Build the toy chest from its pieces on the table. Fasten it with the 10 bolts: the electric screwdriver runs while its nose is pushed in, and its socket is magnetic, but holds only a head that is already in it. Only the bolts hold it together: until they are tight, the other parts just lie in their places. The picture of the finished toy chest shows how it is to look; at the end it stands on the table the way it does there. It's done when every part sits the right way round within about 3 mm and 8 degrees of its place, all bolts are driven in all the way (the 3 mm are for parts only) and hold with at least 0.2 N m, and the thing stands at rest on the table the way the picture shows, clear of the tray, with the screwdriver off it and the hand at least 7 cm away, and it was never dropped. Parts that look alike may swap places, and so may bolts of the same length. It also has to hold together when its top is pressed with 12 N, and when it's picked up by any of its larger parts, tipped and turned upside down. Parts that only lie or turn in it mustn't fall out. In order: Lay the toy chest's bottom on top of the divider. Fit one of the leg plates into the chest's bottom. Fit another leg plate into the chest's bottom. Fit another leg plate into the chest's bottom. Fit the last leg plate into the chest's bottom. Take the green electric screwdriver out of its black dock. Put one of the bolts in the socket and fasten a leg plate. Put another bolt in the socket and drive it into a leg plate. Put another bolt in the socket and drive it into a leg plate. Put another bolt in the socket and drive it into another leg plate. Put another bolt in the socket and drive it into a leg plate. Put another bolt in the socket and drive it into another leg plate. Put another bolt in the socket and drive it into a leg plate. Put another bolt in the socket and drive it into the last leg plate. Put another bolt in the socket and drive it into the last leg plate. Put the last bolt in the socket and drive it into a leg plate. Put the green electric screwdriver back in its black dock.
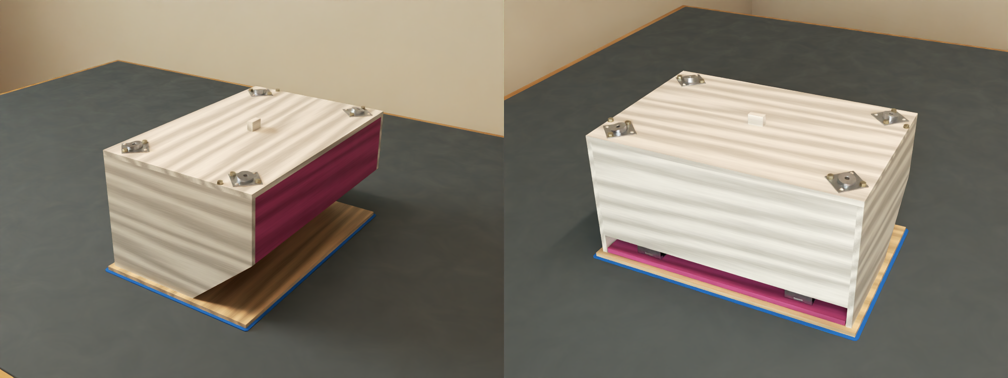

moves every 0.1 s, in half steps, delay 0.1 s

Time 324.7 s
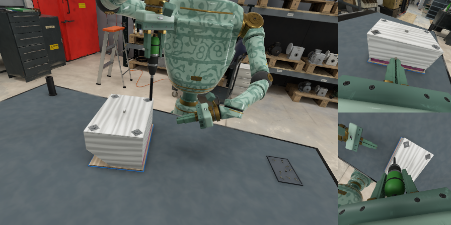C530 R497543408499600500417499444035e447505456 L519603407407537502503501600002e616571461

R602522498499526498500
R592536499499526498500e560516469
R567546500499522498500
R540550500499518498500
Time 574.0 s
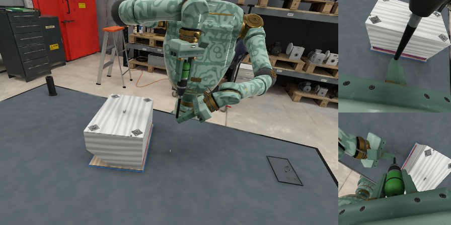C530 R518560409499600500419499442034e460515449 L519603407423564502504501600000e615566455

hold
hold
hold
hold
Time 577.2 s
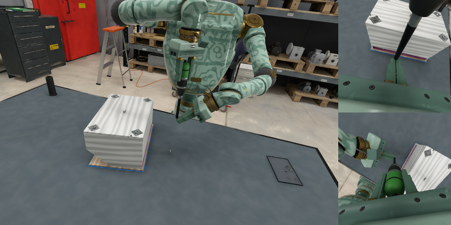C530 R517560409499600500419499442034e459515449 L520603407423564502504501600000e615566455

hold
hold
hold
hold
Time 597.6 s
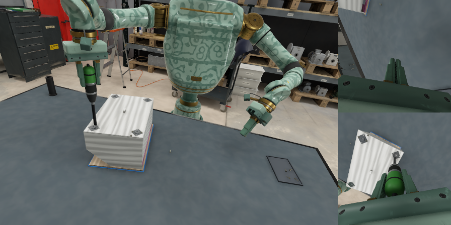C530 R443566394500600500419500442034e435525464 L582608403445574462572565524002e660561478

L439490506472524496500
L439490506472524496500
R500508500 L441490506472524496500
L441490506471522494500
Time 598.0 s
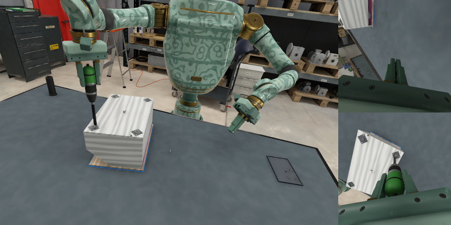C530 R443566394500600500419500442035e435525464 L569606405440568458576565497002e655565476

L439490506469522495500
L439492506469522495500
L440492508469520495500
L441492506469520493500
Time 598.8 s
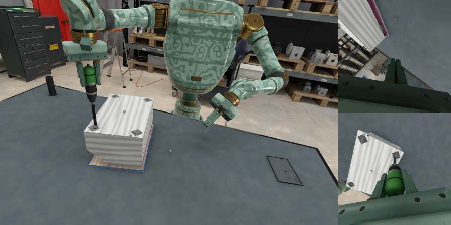C530 R443566394500600500419500442035e435525464 L542603408431552449572542445002e641575474

L440494504466516492500
L439494504466516492500
L441494506466514492500
R501504502 L440494504468514491500
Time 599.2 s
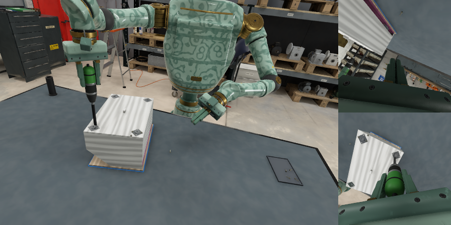C530 R443566394500600500419500442035e435525464 L529602409428543446567521429002e632579474

R501496502 L440496504467514489500
R498488501 L454496499472510492500
R498480501 L472498498479506494500
R501464502 L487498500489504497500
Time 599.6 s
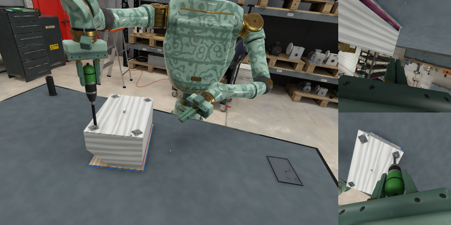C530 R442564394501600501419501442035e435523464 L519601409426537443562502421002e624581473

R502452501 L494498502
R501456502 L496498501
R500466500 L496500499500500500500
R500480500
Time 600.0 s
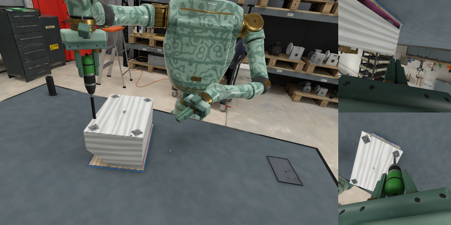C530 R442557394500600500419500442035e435519463 L518601409426536443561500421002e623581473

R501490502
hold
hold
hold
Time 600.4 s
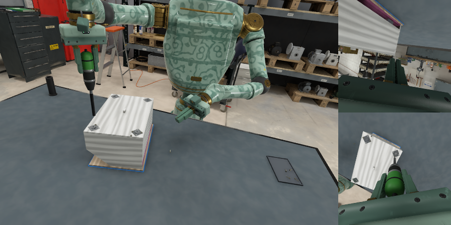C530 R442555394500600500419500442035e435518463 L518602409426536443561500421002e623581473

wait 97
R505496503
R514494504500498500500
R527492506500496500500
R547488509500492500500
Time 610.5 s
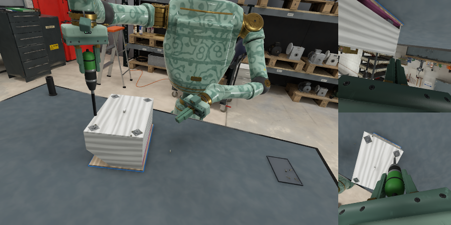C530 R445555395500600500419500441035e435518463 L518602409426536443561500421002e623581473

R566486511500490500500
R586484513500486500500 L501498502
R595484515500484500500
R601484517502484499500
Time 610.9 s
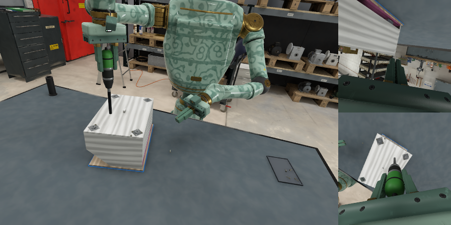C530 R462552397500600500425500433035e437517462 L518601409426536443561500421002e623581473

R602486519502484499500
R604486518502482499500
R604486518500482500500
R604488518499484498500e542496474
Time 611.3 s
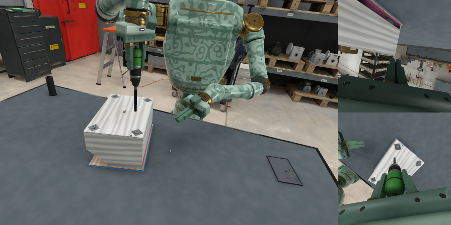C530 R486550401499600501435500424035e444514457 L518601409426536443561500421002e623581473

R602490519499484498500 Le503496495
R600496520502482499500
R600504518502482499500
R595508515500484500500
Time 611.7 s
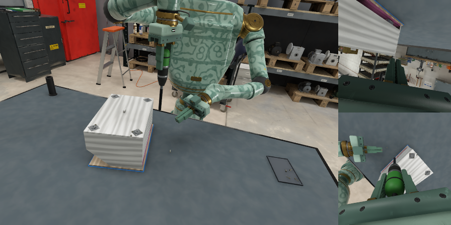C530 R508550404500600501446501416035e455513451 L518602409426536443561500421002e623581472

R582516515500486500500
R559524513499490498500
R532526509499494498500
R512520505
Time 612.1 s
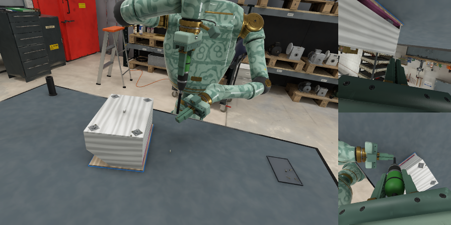C530 R518556406500600501451501413035e462516448 L518602409426536443561500421002e623581472

R503512503500498500500
R501506502
hold
R500500500
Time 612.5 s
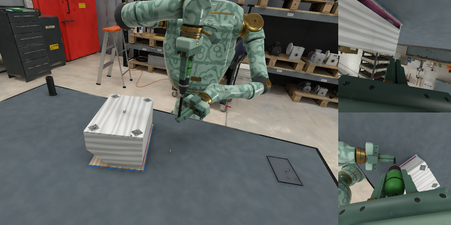C530 R519557406500600501452501412035e463518448 L518601409426536443561500421002e623581472

hold
hold
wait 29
R499496502
R495498506
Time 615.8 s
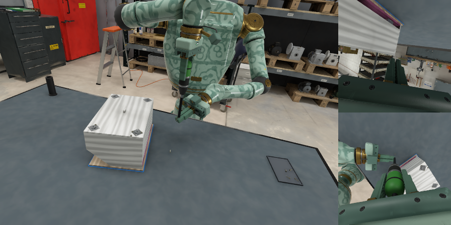C530 R518557406500600501452501412035e463518448 L518601409426536443561500421002e623581472

R494498508
R495500510
R496500507
R497504505 L501498502
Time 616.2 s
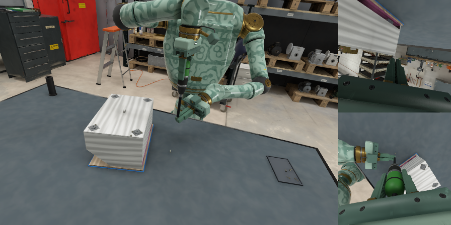C530 R517558408500600501452501413035e461518449 L518601409426536443561500421002e623581472

R499504502
R498504501500494500500
R500500500500490500500
R501500502500490500500
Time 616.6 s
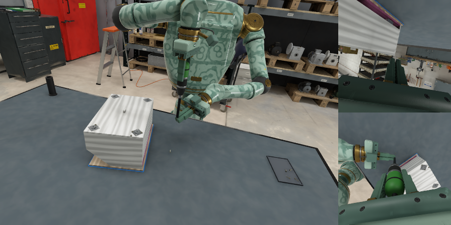C530 R517559408500600502455502411035e461519449 L518602409426536443561500421002e623581472

R501500502498490501500
R501500502498490501500
R500500500500490500500
R501500502500490500500
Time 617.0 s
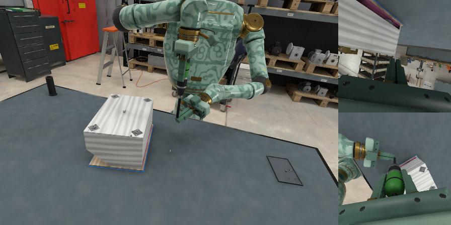C530 R517559408500600502462502407035e461520449 L518602409426536443561500421002e623581472

R501500502498490501500
hold
R501500502500498500500
hold
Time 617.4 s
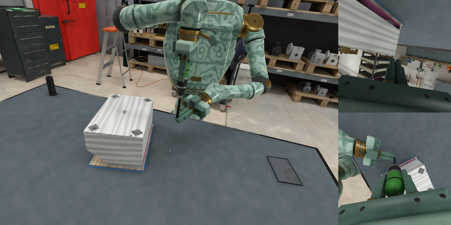C530 R517559408500600501466501406035e461520449 L518602409426536443561500421002e623580472

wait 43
R500500500500502500500
R500498500500506500500
R501498502500512500500
R499498502500514500500e498506501
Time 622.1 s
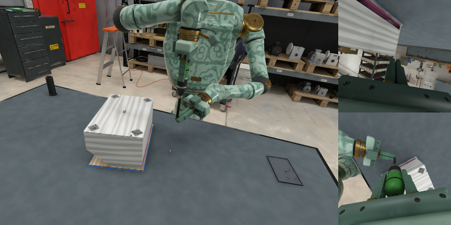C530 R517559408500600502463501407035e461520449 L518602409426536443561500421002e623580472

R499500502500514500500
R500500500500514500500
R501500502500514500500
R501498502500512500500
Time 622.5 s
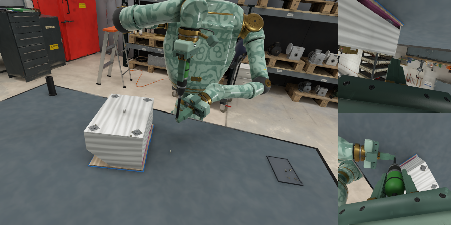C530 R517560408500600501452501412034e461520449 L518601409426536443561500421000e623581472

R501496502500512500500
R501496502500514500500
R501496502500512500500
hold
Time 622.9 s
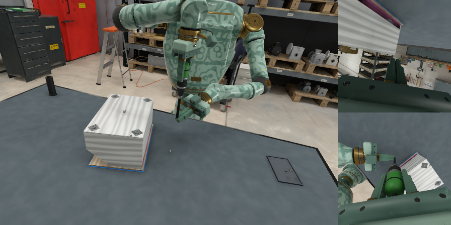C530 R517560408500600501445501416034e461519449 L518601409426536443561500421001e623581472

R501496502499502498500
hold
hold
hold
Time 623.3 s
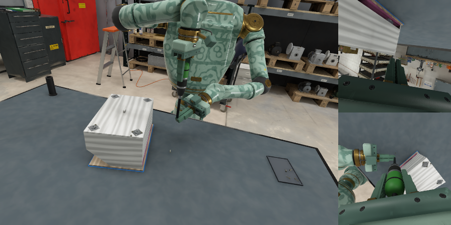C530 R517560408500600501444501417034e460519449 L518601409426536443561500421002e623581472

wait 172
L498500501500500500514
L498500501500500500507
hold
hold
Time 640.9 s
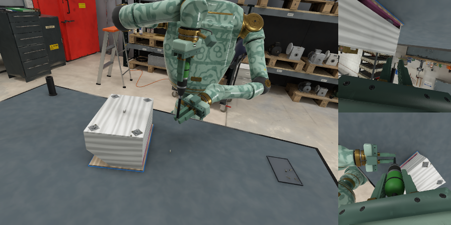C530 R517559408501600501444501417034e460519449 L518602409426536443561500421008e623581472

L502498501
L508498506
L512498511
L514498512
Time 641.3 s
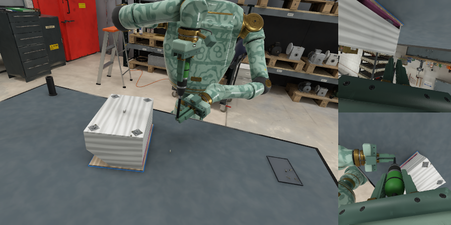C530 R517559408501600501444501417034e460519449 L519601410426536443561500421008e625581473

L514494512
L509482508
L503470503
L500472500
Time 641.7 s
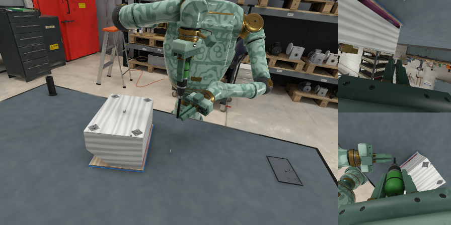C530 R517559408501600501444501417034e460519449 L521597412426536443561500421008e627580473

L501480502
L500488500
L500494500
hold
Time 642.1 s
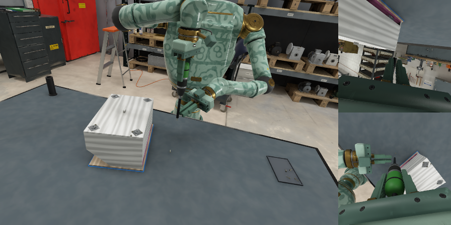C530 R517559408501600501444501417034e460519449 L521595411426536443561500421008e627580472

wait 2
Le503492495
Le510476478
Le515460462
Le515454454
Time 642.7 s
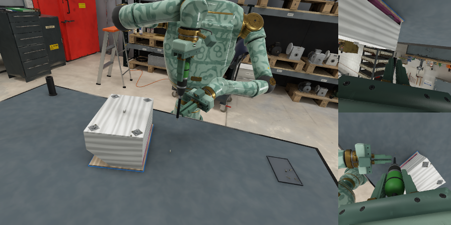C530 R517559408501600501444501417034e460519449 L521595411426536443561500421008e629575468

Le513450454
Le509448455
Le504446457
Le501458468
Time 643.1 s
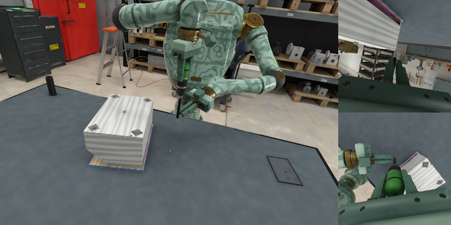C530 R517559408501600501444501417034e460519449 L521595411426536443561500421008e631565459

hold
hold
hold
hold
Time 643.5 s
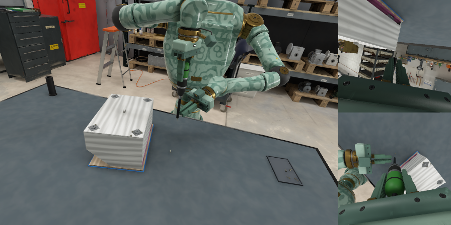C530 R517559408501600501444501417034e460519449 L521595411426536443561500421008e631562457

hold
hold
hold
hold
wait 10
